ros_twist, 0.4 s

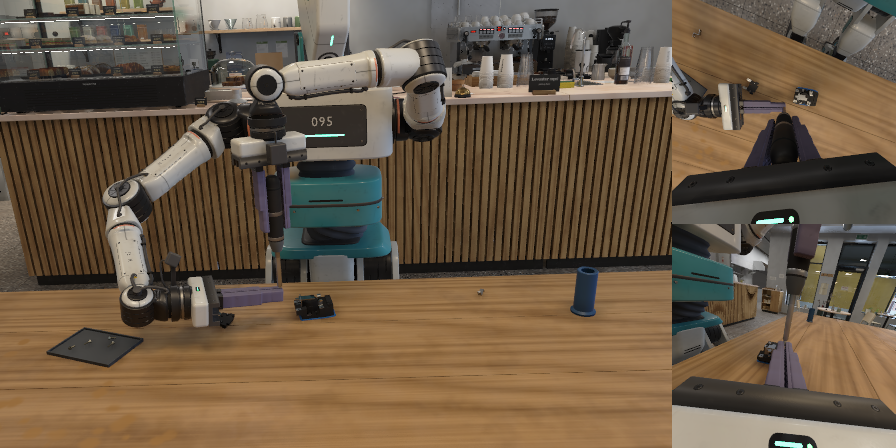R 425 -90 70, -34 94 -10, 94 34 0, 2. L 423 -82 218, -1 0 -100, -50 86 0, 31. Base. Camera 1406 72 552, -94 -4 -33, -3 100 -4

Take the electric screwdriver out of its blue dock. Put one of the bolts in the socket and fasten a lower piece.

right_twist: {linear: {x: 0.000, y: 0.000, z: 0.000}, angular: {x: 0.00, y: 0.00, z: 0.00}}
right_gripper: {position: 0.000}
left_twist: {linear: {x: -0.003, y: 0.000, z: -0.010}, angular: {x: 0.00, y: 0.00, z: 0.00}}
left_gripper: {position: 0.021}
cmd_vel: {linear: {x: 0.000, y: 0.000}, angular: {z: 0.000}}
